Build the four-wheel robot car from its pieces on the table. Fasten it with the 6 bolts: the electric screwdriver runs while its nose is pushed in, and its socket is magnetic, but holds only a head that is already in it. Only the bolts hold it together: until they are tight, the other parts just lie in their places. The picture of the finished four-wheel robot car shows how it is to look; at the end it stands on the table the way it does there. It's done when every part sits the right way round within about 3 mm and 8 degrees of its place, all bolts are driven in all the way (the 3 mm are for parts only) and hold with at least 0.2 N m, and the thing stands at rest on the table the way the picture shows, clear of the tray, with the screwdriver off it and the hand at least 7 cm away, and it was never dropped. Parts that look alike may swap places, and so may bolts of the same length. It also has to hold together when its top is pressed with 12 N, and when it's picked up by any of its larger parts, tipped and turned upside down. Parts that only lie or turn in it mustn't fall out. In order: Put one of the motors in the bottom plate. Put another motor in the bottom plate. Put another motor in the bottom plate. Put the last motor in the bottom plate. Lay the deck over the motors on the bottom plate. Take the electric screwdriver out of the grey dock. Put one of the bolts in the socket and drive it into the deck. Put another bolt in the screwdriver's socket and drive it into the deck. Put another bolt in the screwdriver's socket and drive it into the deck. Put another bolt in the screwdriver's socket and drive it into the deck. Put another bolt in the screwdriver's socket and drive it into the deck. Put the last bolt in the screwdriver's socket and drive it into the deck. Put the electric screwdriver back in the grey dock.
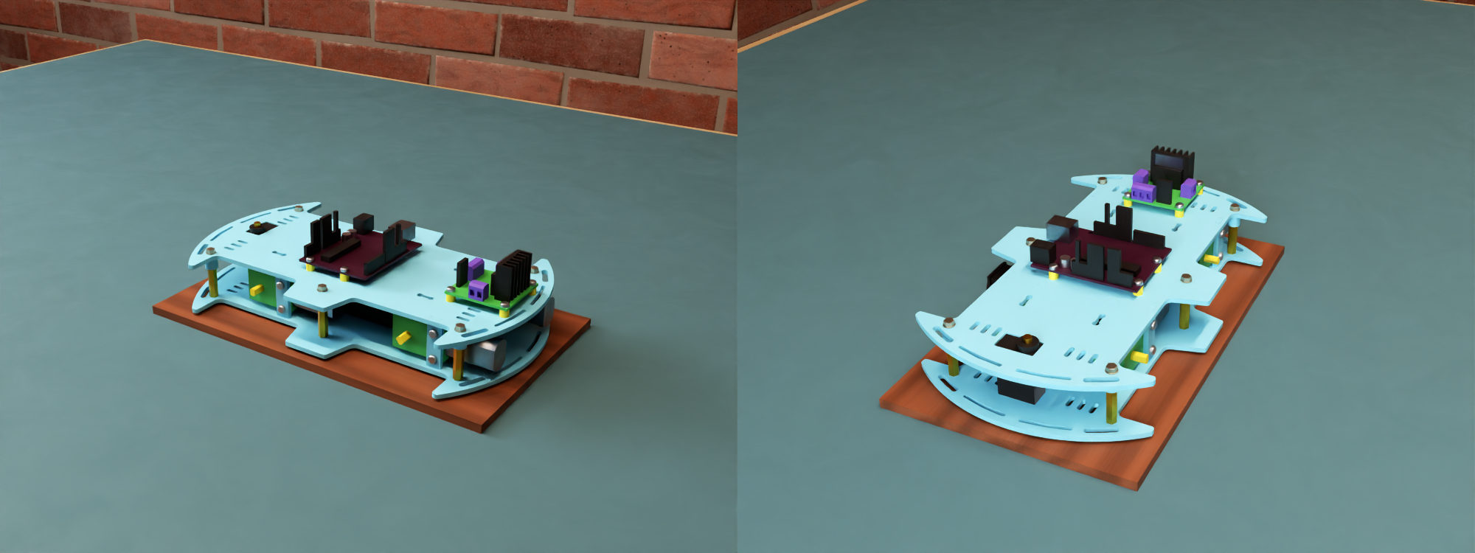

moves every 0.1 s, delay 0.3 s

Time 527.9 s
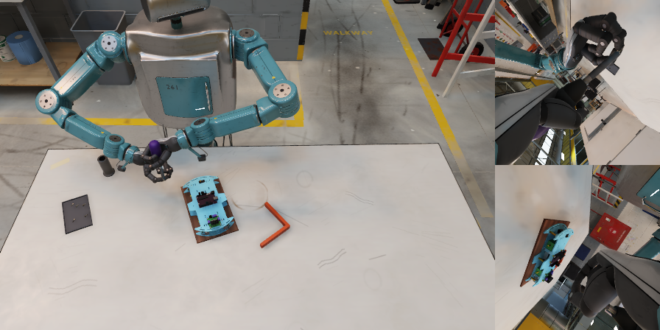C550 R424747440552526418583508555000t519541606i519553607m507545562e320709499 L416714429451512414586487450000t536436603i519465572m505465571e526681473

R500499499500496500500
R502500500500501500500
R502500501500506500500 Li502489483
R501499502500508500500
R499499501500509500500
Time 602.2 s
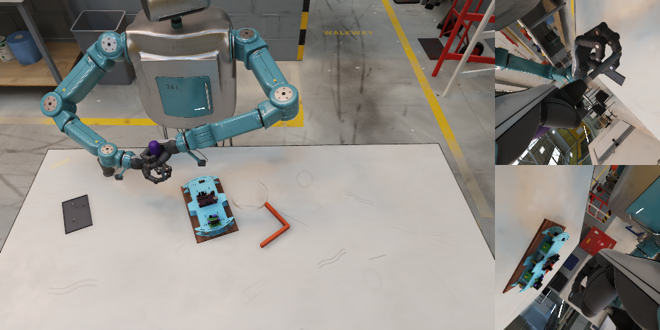C550 R425746440567520429572507569000t518541606i519553607m507545563e322713500 L413715430436516424574484435000t536435602i519465572m506465571e527685473

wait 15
Lm499491485
hold
hold
hold
hold
hold
Lm500492485
hold
hold
hold
hold
Lm501491485
hold
hold
Li502489482
hold
hold
hold
hold
hold
hold
Lm500491485
Li502489483
hold
hold
hold
hold
hold
hold
hold
hold
Li503489483
Lm499492485
hold
hold
hold
hold
Lm500491485
hold
hold
hold
hold
Lm501491485
hold
hold
hold
hold
hold
Rt501504498
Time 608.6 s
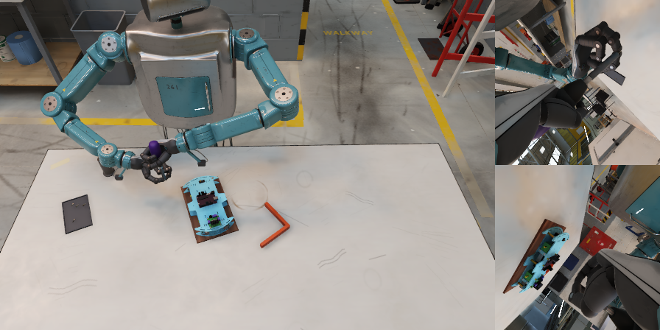C550 R425746440567520429572507569000t518541606i519553607m507545563e322713500 L413715430436516424574484435000t536435602i520465571m506465571e527685473

hold
Lt497493496
hold
Lm500491485
R500501500t501503498i501497498 Li502489483
Rt500501500i500499500
Rt500499500i500501500
Rt500498500i500502500
Rt500497500i500503500
Rt500495500i499505500m500499503
Rm500500506 Lt498492495
Rm500500506
Rt500497501i500503501m500500506
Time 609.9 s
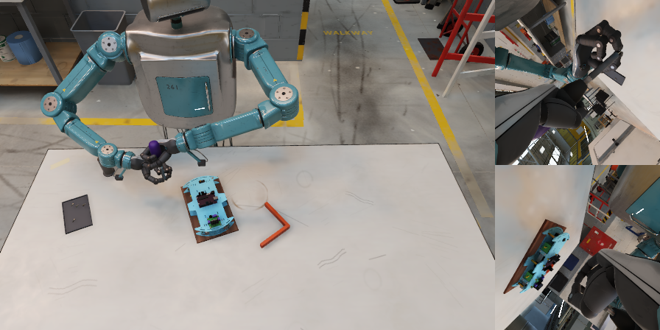C550 R425747440567520429572507569000t518539606i519555607m507545563e322713500 L413715430437516424574484435000t536435602i519465571m506465571e527685473

R498500502m500499505
R495500505
R492500510m500500503
R489499509500501499500 L502500498m499491485
R487496497500504498500 L510503492501496500500
